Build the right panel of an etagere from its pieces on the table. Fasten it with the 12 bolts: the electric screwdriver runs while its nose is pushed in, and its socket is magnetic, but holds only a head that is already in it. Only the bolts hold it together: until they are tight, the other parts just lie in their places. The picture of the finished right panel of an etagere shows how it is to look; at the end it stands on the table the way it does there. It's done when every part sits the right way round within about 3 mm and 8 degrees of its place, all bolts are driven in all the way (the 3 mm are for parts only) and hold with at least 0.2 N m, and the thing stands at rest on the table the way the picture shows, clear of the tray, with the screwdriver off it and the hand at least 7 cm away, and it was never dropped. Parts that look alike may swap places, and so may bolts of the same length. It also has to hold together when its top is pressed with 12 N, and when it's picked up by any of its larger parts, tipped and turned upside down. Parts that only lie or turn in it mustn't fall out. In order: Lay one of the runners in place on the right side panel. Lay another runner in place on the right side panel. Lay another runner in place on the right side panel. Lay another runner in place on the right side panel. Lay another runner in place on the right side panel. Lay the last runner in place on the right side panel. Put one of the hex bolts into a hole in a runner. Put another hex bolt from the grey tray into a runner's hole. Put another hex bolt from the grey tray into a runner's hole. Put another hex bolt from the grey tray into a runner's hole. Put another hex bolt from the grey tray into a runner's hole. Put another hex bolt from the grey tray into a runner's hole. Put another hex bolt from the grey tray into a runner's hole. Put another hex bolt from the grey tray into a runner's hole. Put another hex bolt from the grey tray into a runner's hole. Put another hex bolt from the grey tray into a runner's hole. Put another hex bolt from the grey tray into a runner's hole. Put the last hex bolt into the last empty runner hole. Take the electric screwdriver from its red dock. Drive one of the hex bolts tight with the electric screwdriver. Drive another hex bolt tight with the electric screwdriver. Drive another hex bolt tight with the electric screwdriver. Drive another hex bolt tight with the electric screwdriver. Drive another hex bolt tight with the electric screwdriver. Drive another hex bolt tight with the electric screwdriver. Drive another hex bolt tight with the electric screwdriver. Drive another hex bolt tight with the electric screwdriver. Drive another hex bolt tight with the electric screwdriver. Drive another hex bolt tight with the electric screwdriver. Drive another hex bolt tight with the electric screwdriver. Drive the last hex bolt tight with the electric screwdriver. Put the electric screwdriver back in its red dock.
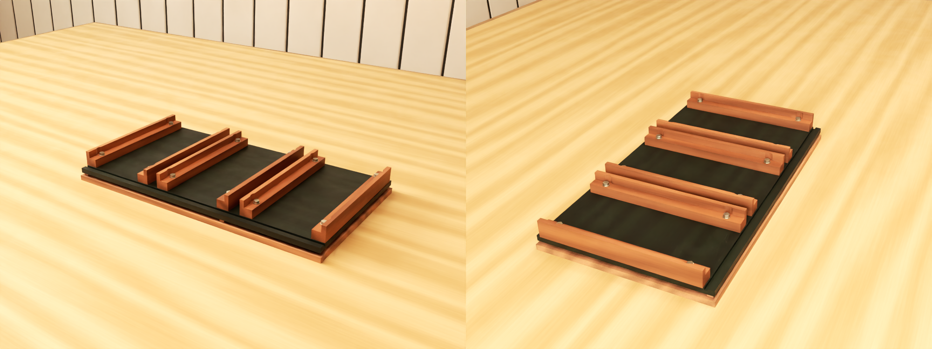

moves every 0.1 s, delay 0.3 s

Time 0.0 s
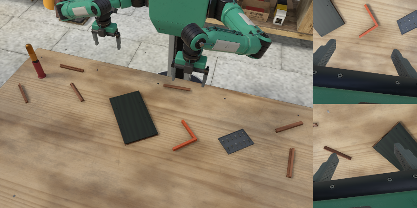C551 R439713519500600500595500470110e380698579 L531692435500600500595500470110e605676476

R501499501 L501499501
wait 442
R500500499500502500489
R498502497500506500500e498493504
R495505493500512499469e497486508
R491508488499519498500e496485510 Le498502500
R488512485499524498468e497486510
R486513483500526497500e498489507 Le496504500
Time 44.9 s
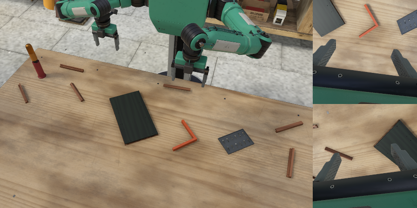C551 R438714518501600500593499464088e380697580 L531692435500600500595500470110e605676476

R486513483500527497491
R486517485500528498500
R485517485500528499500
R484519487501528499500
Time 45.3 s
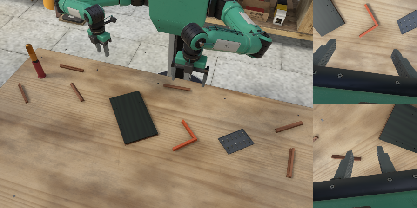C551 R433720511504600499574496433040e378690584 L531692435500600500595500470110e605675476

R483519488501527499500
R483520488501527499500
R482520489501527499500e500504501
R480520490501527500500
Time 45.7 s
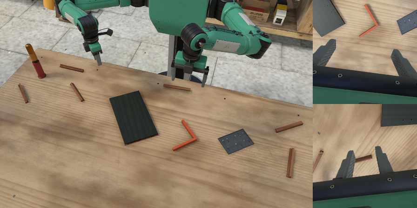C551 R425728504506600499540496408040e378693585 L531692435500600500595500470110e605676476

R480520491501527500500
R479522493501527501500
R478522493501527501500
R478522495501527501500
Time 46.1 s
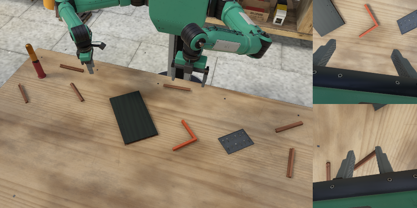C551 R417737500507600498500498400040e378695586 L531692435500600500595500470110e605675476

R478522496501527501500
R477522497502527502500
R477524498502527502500
R476526500501527503500
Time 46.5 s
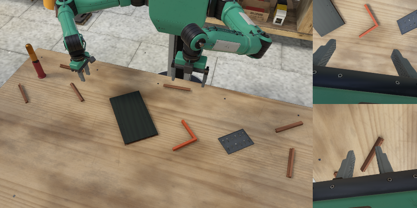C551 R407747496505600498460500408040e378699587 L531692435500600500595500470110e605675476

R478525501501524503500
R481521502501520502500
R488514502500514502500
R495505501
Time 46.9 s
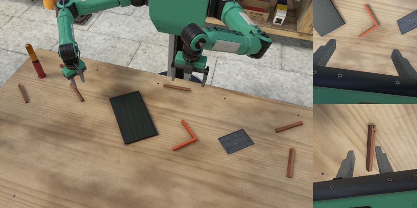C551 R396759496502600500427501432040e378702588 L531692435500600500595500470110e605675476

hold
hold
R501498501500500500500
hold
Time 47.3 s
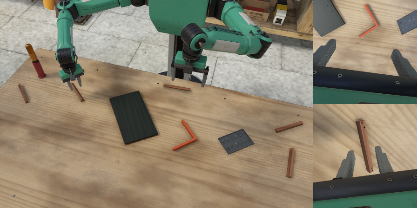C551 R391764496500600500416500445040e378704589 L531692435500600500595500470110e605675476

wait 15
R501499500500500500503
R502504501
R502512501500500500495
R502521501
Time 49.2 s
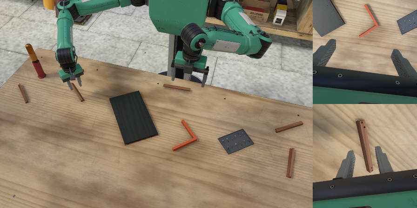C551 R391764496500600500416500445040e378704589 L531692435500600500595500470110e605675476

R502528500500500500497
R502529501
R502524501
R502518501
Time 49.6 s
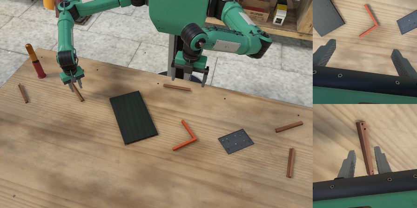C551 R392768496500600500416500445037e378706588 L531692435500600500595500470110e605675476

R502512501
R501506500
hold
hold
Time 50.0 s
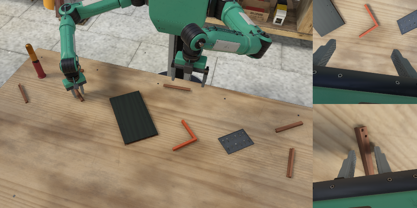C551 R392780496500600500416501445036e379710587 L531692435500600500595500470110e605675476

R501500500500500500464
hold
R501500501
hold
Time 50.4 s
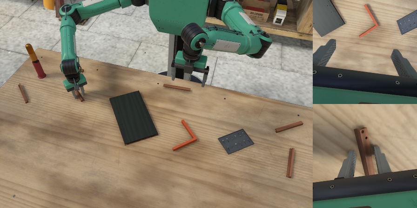C551 R392782496500600500416500445036e379710587 L531692435500600500595500470110e605675476

hold
hold
hold
hold
